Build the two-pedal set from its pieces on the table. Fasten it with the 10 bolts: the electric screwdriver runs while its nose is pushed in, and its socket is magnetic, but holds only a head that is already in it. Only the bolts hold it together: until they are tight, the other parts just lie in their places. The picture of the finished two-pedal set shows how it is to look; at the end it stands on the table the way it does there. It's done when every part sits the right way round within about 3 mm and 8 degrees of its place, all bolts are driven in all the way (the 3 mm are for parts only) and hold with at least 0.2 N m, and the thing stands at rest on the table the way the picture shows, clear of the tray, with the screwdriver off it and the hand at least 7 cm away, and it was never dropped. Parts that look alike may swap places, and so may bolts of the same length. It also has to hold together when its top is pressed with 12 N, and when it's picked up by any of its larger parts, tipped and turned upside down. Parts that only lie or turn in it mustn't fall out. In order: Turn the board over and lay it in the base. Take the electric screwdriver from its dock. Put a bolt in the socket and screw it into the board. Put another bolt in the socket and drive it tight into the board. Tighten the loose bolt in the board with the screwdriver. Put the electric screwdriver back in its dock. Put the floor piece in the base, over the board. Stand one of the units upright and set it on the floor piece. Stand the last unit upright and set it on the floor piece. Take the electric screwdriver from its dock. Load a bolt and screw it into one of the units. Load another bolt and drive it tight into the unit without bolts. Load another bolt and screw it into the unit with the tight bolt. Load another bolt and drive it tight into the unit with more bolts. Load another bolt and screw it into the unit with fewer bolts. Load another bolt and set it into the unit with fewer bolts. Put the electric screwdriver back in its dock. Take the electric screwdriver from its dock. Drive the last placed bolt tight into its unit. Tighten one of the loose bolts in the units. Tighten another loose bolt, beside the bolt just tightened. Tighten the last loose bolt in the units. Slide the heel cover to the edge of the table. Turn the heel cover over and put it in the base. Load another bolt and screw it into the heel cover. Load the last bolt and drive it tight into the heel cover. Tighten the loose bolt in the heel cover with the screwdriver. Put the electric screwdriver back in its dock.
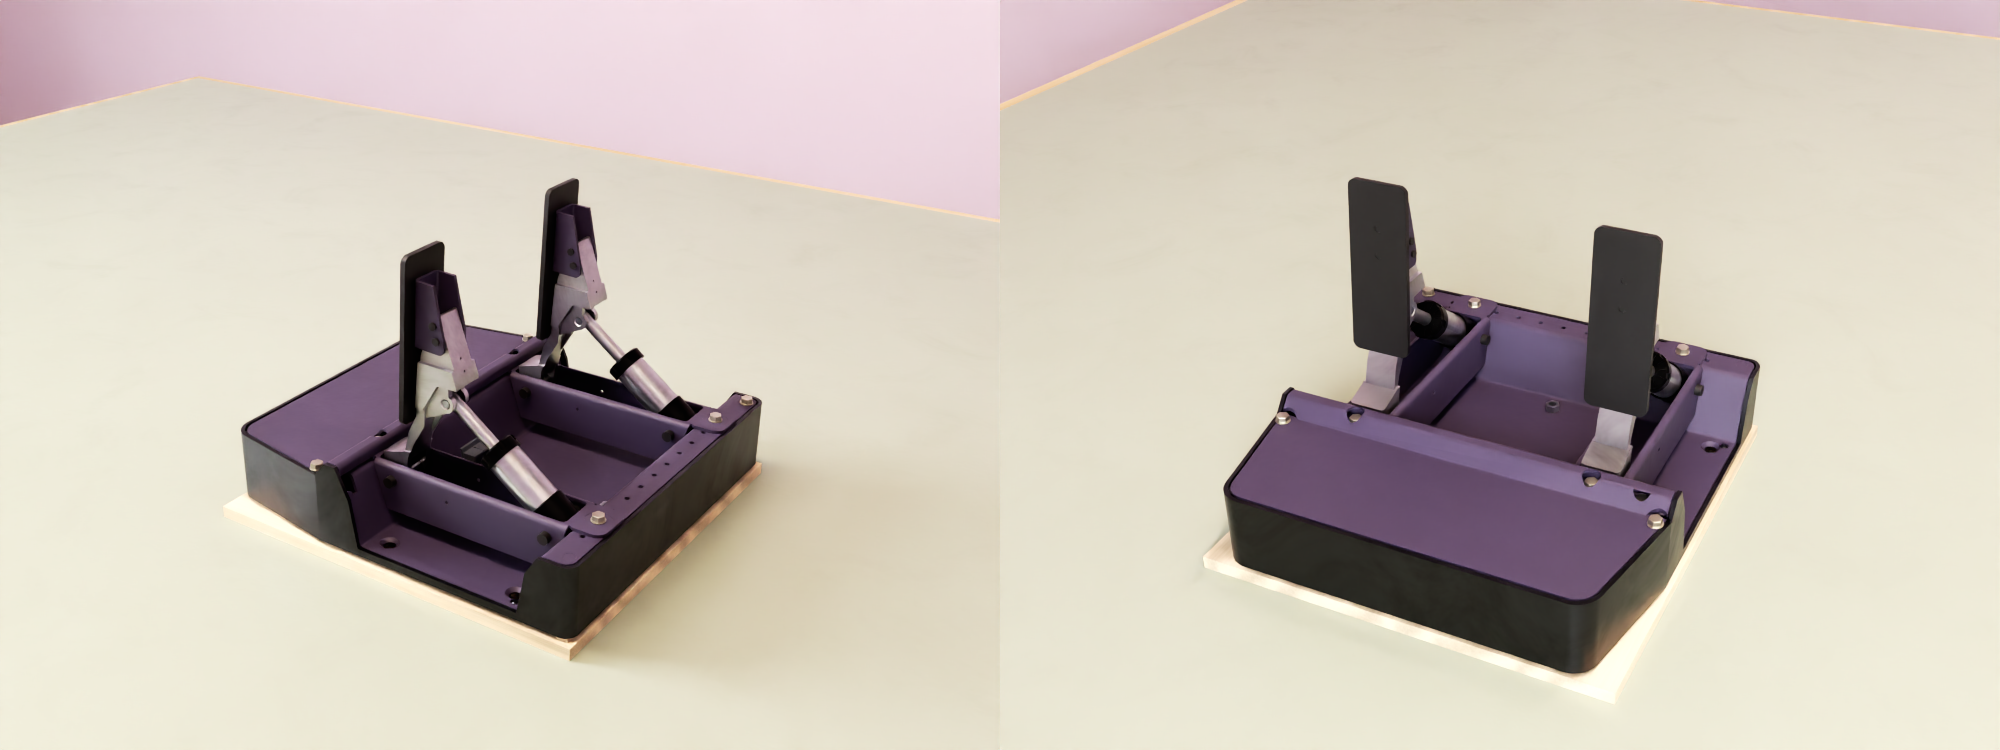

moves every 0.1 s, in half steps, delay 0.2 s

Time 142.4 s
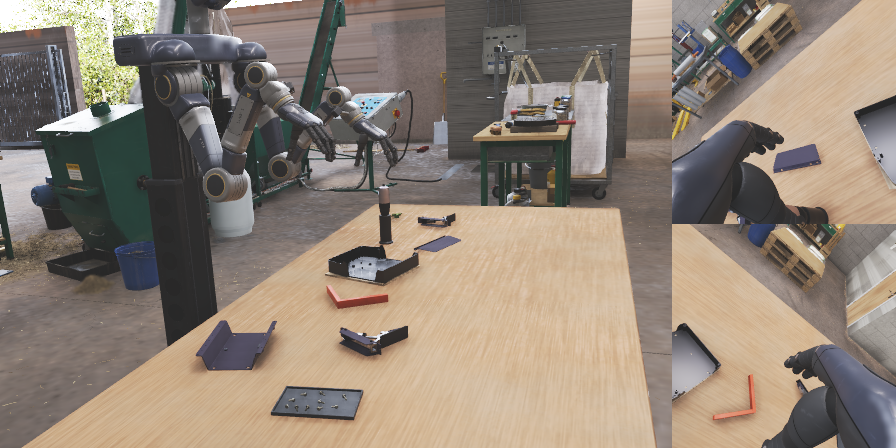C514 R482555658499600500593501464096t515488623i521606624m504606625r487607622l472604602e423571670 L526575755500600501406500535096t515512623i521394624m504394625r487393622l472396602e452578786

R497498501 L497498501
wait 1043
Li499500500m500507500r500502500
Li497500500m500533494r500520501l501508504
Li495500500m501556473r501552487l503537506
Li495500500m502552457r502563458l507561486
Lm502529460r502543447l507555457
Lr502516459l504528453
Lm500503491r501502485l501504471
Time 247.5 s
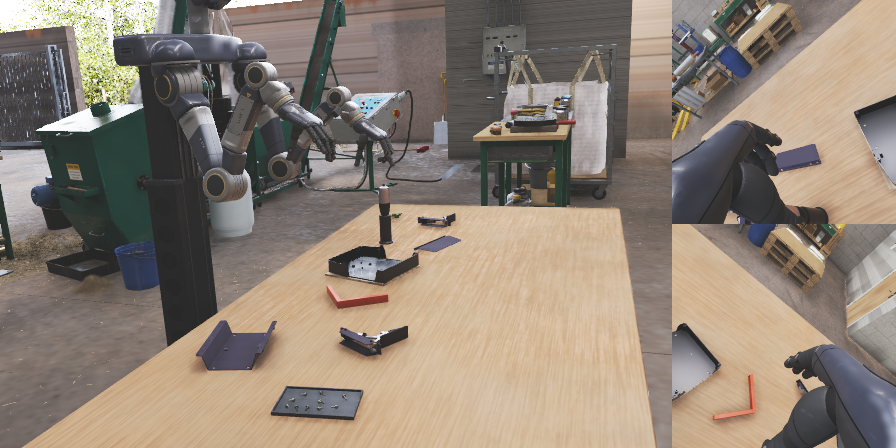C514 R482555658499600500593501464096t515488623i521606624m504606625r487607622l472604602e423571670 L526575755500600501406500535075t515512623i517395624m505448601r488444608l474433608e452578786

Lm500501494r500500498l500499493
Lm500500496r500500497l501499497
Lr500500498l500500498
Lr500500498
Lr500499499
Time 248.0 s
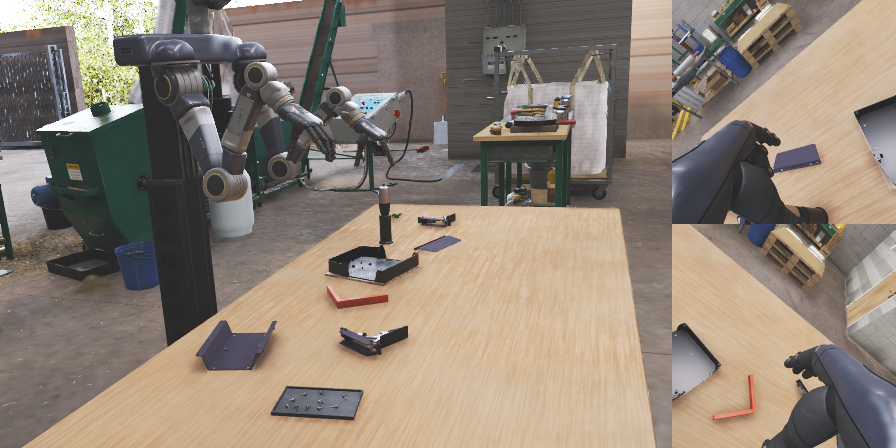C514 R482555658499600500593501464096t515488623i521606624m504606625r487607622l472604602e423571670 L526575755500600501406500535071t515512623i515395624m506457575r490460569l479461562e452578786

Lr500499499
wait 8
L500500506500496500500t500495502i500509502
R492498497e488498481 L504504527501488498500
R486496493e477494462 L506508549501476496500t500490501i500513501
R479494486e473492457 L511510572503464497500t500487500i500512500
R475494487e470492458 L514512587504456495500t500488500i500511500
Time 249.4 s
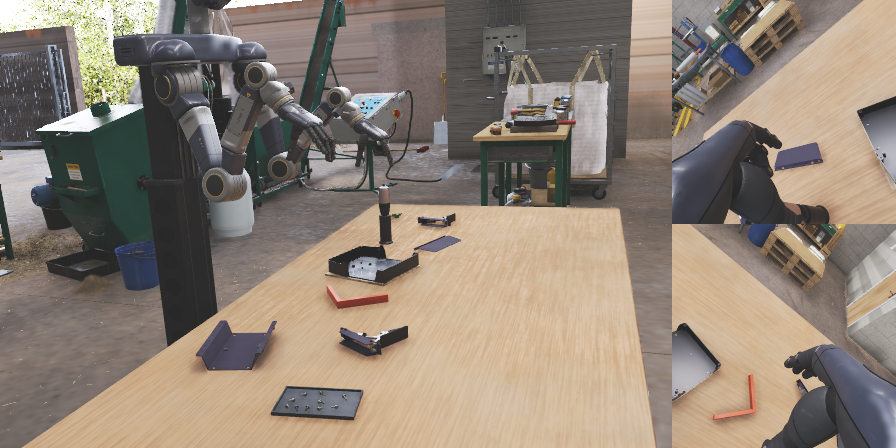C514 R481555658499600500593501464096t515488623i521606624m504606625r487607622l472604602e420571666 L527576759501600501404500529063t515508624i515403626m506457575r490460566l479461560e450579787

R473494486e471492462 L515514592505452491500t500489500i500512500
R473494486e472492465 L514514594508452488500t500488500i500512500
R473492486e471490467 L516514594509452486500t500488500i500511500
R472492484e471490469 L517514597510452482500t500490500i500512500
R472492484e471490475 L518514595513454481500t500491500i500510500
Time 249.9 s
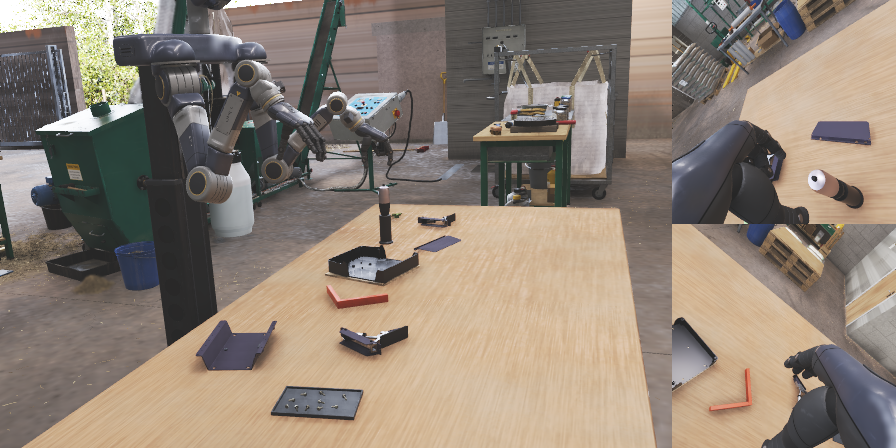C514 R475553654499600500593501464096t515488623i521606624m504606625r487607622l472604602e414569658 L531579780505600506400506492038t515491625i515420626m506457575r490460566l479461560e445580789

R473492486e474492478 L516514594513456481500t500491500i500506500
R473492486e473492480 L514514594514458479500t500491500i500504500
R473494486e473492480 L512516593514460477500t500495499i500509498m500500499r500500499l500500499
R473494486 L513518591517462474500t501485496i502519495m500500497r500500497l500500498
R473492486e475494485 L513520591520466473500t502478493i504524491l501500497
